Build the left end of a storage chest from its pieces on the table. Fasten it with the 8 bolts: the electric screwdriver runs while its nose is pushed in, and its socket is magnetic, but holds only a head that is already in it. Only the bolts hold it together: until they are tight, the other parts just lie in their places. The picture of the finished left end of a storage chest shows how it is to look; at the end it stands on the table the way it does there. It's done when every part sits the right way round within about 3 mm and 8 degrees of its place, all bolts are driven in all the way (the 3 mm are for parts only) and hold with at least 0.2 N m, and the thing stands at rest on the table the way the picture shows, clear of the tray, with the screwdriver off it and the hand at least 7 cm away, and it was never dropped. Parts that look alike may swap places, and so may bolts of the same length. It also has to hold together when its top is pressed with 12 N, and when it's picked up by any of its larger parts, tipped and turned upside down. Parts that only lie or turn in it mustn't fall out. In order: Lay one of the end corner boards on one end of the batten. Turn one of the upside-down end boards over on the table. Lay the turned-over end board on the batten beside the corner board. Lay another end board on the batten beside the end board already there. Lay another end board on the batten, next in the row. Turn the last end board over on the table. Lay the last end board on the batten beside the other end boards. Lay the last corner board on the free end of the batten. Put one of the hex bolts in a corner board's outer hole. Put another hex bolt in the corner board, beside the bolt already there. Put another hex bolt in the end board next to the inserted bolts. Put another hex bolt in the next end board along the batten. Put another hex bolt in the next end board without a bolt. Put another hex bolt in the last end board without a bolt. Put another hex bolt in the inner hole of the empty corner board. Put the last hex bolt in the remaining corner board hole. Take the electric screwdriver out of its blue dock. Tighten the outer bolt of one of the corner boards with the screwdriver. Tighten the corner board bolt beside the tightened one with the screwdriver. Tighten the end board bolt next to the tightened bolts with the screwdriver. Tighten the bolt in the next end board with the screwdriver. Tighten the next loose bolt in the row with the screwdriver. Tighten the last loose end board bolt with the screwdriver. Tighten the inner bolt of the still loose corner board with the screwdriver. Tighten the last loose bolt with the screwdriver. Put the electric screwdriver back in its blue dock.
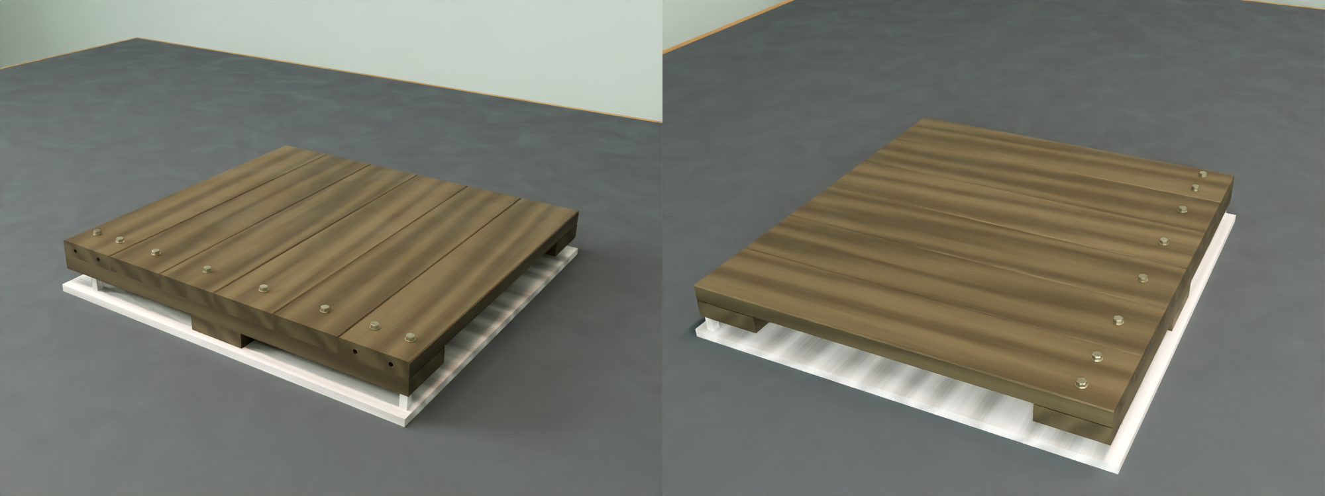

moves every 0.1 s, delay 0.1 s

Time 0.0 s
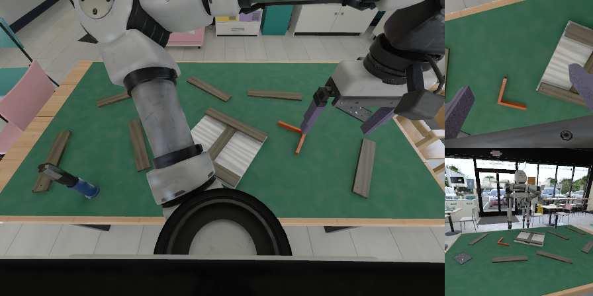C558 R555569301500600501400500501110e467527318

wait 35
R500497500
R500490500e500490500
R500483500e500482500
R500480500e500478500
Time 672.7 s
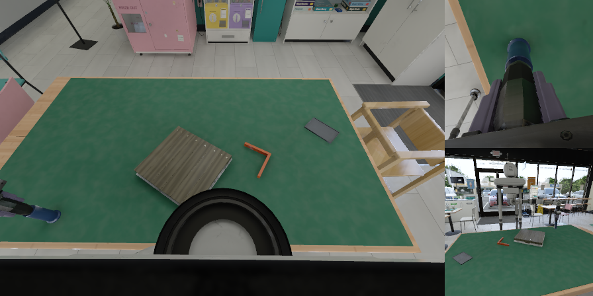C558 R337642282500600500502500600034e411579230

hold
hold
hold
R500497501
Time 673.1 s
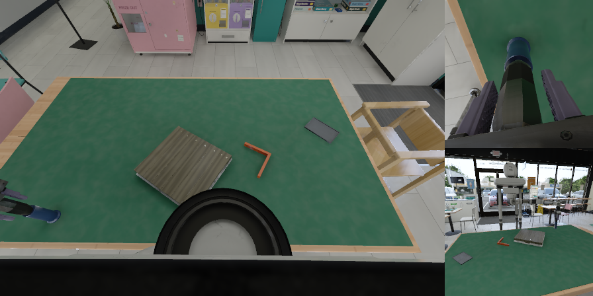C558 R337642282501600500502500600052e411579230

R500493501
R500485500500500500503
R501476500
R500466500500500500506
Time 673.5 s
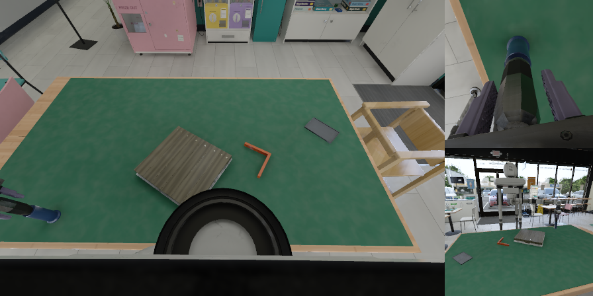C558 R337638282501600500502500600052e411578230

R500460500
R500460500
R500463500
R499470500
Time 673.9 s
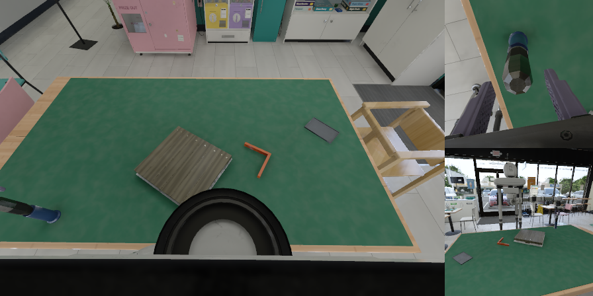C558 R337623282501600500502500600058e411570230

R500480500
R500489500500500500505
hold
hold
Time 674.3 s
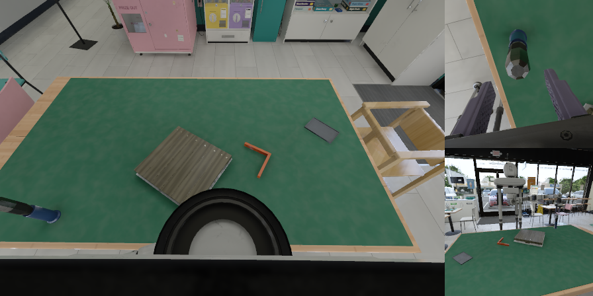C558 R337615282501600500502500600058e411566231

R500500500500500500497
hold
hold
R500500499500500500507
hold
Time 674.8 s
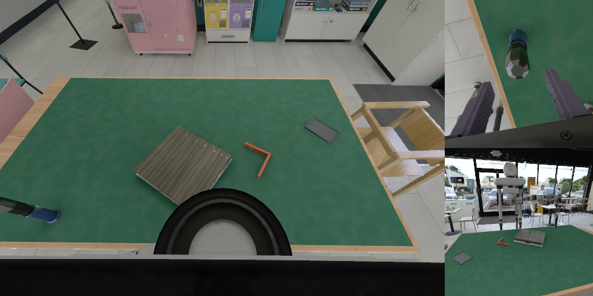C558 R337615282501600500502500600060e411566231

hold
hold
hold
hold
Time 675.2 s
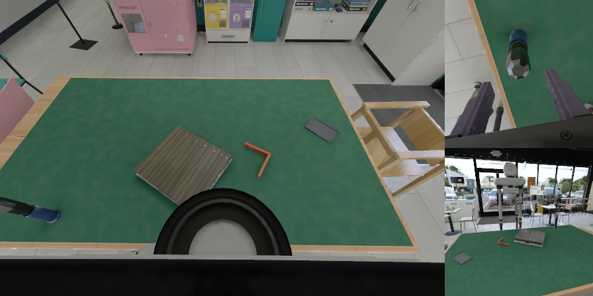C558 R337615282501600500502500600060e412566231

hold
hold
hold
hold
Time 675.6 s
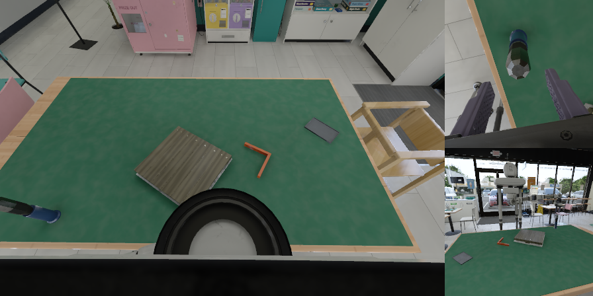C558 R337615282501600500502500600060e412566231

done
